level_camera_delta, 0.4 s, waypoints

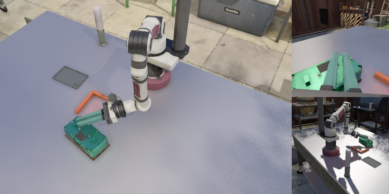R -257 839 575, -96 19 -23, -22 7 97, 10. Camera 936, -1 77 64, 100 1 0

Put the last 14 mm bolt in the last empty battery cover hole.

R492485524468529474500
